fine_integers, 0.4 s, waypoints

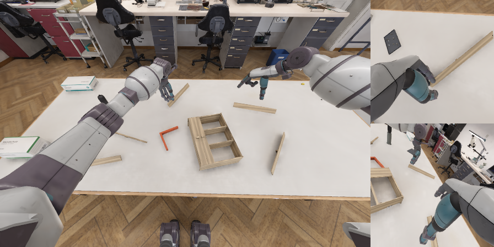R 748 -364 243, 0 0 -100, 70 71 0, 85, tips 21 -14 152, 22 129 153, 8 54 93. L 859 125 75, -32 -41 -85, -52 -67 52, 23, tips 21 -37 153, 30 -80 155, 6 -80 155. Base. Camera 166 2 714, 59 1 -81, 2 -100 0
74759,-36399,24320,11961,29032,-20,8546,2131,-1408,15172,2172,12920,15280,844,5438,9290,85899,12532,7537,24725,-8504,-2420,2306,2143,-3652,15320,2954,-7986,15477,582,-8011,15459,0,0,0

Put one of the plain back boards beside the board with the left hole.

74764,-36432,24357,11962,29037,4,8526,2136,-1428,15192,2156,12960,15317,838,5388,9333,90611,13863,5115,23709,-6619,-2395,1470,2186,-4272,15171,2953,-7331,15326,583,-7655,15363,-8,-14,2
